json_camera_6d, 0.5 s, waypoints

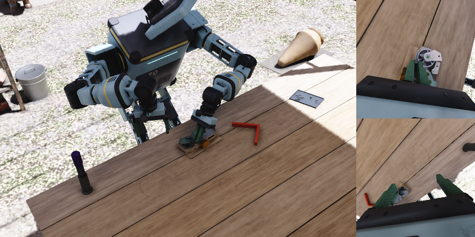R -99 52 1600, 8 78 62, -99 11 -1, 104. L 85 91 1858, -32 91 25, -69 -41 59, 8. Base. Camera 1288, -8 -78 -62
{"right": {"position": [-0.099, 0.052, 1.600], "rotation": [0.075, 0.616, -0.784, -0.994, 0.108, -0.010], "gripper": 0.104}, "left": {"position": [0.085, 0.091, 1.858], "rotation": [-0.644, -0.018, -0.765, -0.694, -0.406, 0.594], "gripper": 0.008}, "base": [0.000, 0.000, 0.000]}

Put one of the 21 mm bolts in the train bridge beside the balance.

{"right": {"position": [-0.099, 0.052, 1.600], "rotation": [0.075, 0.616, -0.784, -0.994, 0.108, -0.010], "gripper": 0.104}, "left": {"position": [0.086, 0.093, 1.859], "rotation": [-0.644, -0.017, -0.765, -0.694, -0.406, 0.594], "gripper": 0.000}, "base": [0.000, 0.000, 0.000]}
